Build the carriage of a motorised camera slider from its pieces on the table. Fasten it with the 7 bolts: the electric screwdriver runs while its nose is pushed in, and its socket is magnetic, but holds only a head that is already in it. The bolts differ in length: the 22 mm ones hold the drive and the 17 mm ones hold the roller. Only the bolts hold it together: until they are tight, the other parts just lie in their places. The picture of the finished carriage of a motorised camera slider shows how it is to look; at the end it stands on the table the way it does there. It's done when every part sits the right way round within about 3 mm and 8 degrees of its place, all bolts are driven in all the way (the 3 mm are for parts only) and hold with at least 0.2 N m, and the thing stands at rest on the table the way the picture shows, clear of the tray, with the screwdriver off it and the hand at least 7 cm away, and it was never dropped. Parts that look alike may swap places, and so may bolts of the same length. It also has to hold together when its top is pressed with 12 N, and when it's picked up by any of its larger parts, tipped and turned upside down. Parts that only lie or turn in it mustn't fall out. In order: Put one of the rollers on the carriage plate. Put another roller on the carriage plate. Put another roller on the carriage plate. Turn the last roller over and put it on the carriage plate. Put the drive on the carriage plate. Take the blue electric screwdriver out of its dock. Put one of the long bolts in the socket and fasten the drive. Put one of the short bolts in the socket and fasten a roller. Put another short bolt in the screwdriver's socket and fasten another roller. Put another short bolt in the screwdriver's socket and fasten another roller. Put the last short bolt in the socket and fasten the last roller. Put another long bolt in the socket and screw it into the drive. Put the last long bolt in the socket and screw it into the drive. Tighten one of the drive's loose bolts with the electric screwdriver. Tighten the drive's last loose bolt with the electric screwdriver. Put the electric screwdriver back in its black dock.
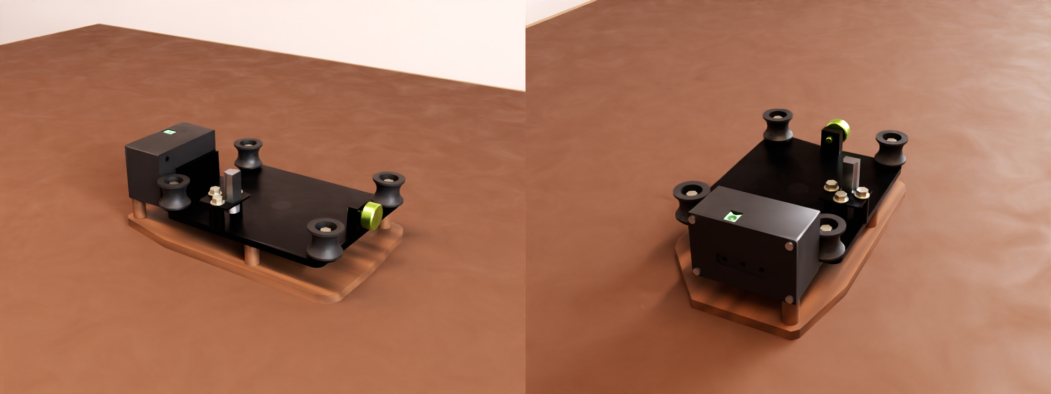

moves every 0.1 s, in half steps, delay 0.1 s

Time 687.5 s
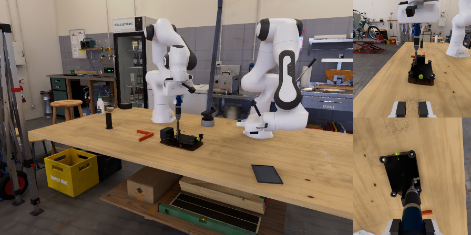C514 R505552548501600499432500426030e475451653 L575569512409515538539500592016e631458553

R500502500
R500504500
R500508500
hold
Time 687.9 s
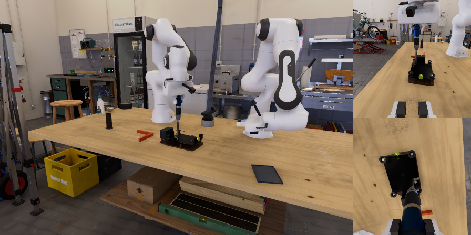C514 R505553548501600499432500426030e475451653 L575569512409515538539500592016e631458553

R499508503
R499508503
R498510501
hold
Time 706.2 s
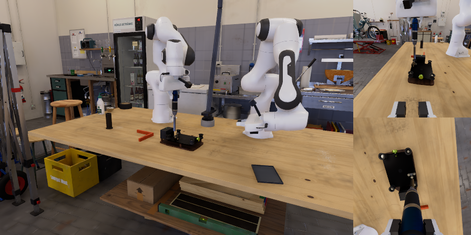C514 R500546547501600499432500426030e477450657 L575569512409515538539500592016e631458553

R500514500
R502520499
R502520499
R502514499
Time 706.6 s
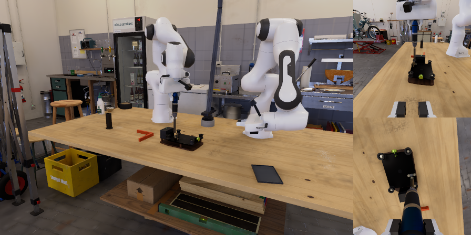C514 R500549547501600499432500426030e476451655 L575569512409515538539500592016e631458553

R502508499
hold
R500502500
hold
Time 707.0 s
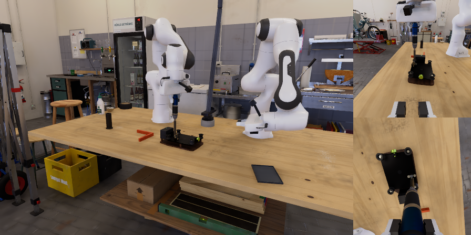C514 R500551547501600499432500426030e475451654 L575569512409515538539500592016e631458553

hold
R500498500
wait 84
R500500500
hold
R499500498
R499500498
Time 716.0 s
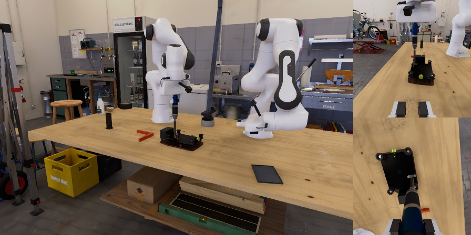C514 R500551547501600499432500426030e475451654 L575569512409515538539500592016e631458553

R500500500
hold
R502500499
hold
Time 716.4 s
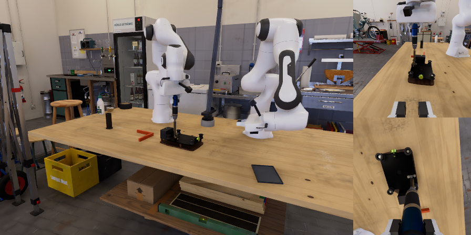C514 R500552547501600499432500426030e475451654 L575569512409515538539500592016e631458553

R500502500
R500502500
R498504501
hold
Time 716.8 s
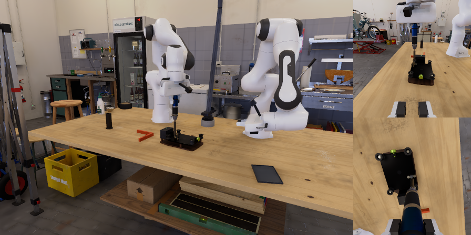C514 R500552547501600499432500426030e475451653 L575569512409515538539500592016e631458553

R500508500
R500508500
R500506500
hold
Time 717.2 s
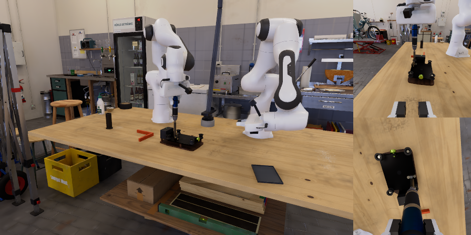C514 R500553547501600499432500426030e474451653 L575569512409515538539500592016e631458553

R500506500
R500506500
R501508502
hold
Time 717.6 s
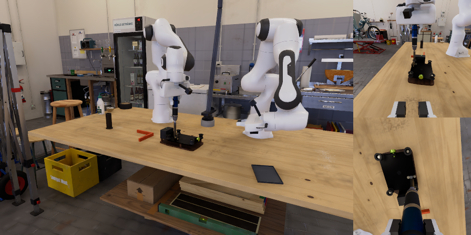C514 R500553547501600499432500426030e474452652 L575569512409515538539500592016e631458553

hold
hold
R498508501
hold
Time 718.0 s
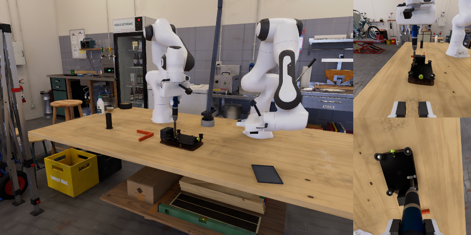C514 R500553547501600499432500426030e474452652 L575569512409515538539500592016e631458553

hold
hold
R501508502
hold
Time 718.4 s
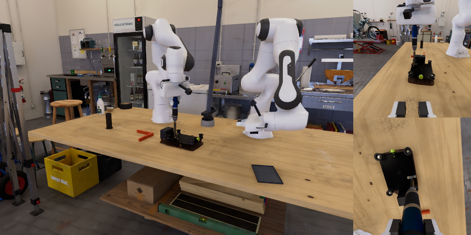C514 R500554547501600499432500426030e474452652 L575569512409515538539500592016e631458553

hold
R500506500
hold
hold
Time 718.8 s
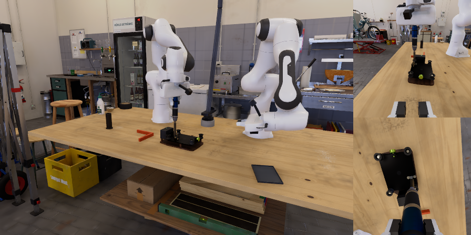C514 R500554547501600499432500426030e474452652 L575569512409515538539500592016e631458553

hold
hold
hold
hold
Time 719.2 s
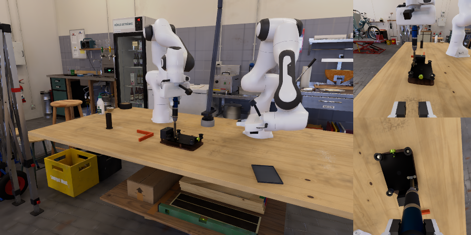C514 R500554547501600499432500426030e474452652 L575569512409515538539500592016e631458553

hold
R500508500
hold
R499508503
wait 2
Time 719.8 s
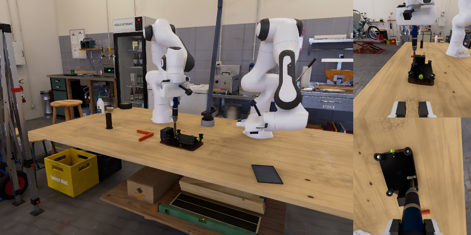C514 R501554547501600499432500426030e474452652 L575569512409515538539500592016e631458553

hold
hold
hold
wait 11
R500500500500498500500
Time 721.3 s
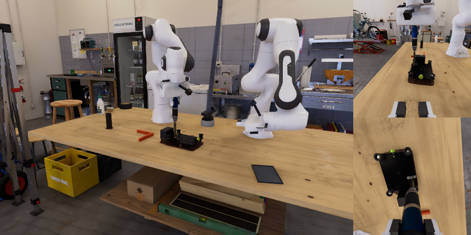C514 R500554547501600499432500426030e474452652 L575569512409515538539500592016e631458553

R501494502500496500500
R501496502
R499496503
hold
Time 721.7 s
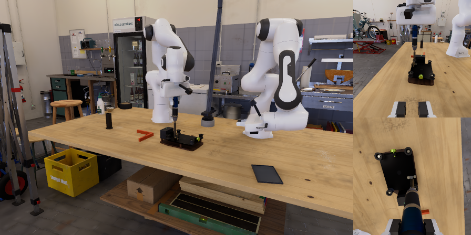C514 R500554547501600499434499425030e474451653 L575569512409515538539500592016e631458553

R500494500
R499492498
R500492500
R500492500
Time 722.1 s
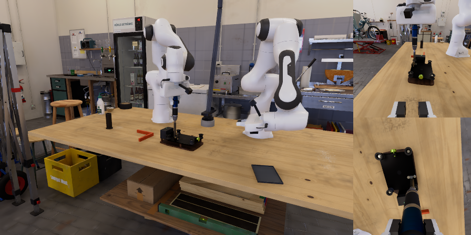C514 R500553547501600499434500425030e474451653 L575569512409515538539500592016e631458553

hold
R500496500
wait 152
R500496500
R500480500
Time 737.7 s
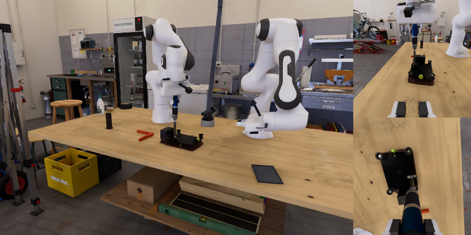C514 R500552547501600499434500425030e475451653 L575569512409515538539500592016e631458553

R500462500
R496436501
R485426507
R462436525
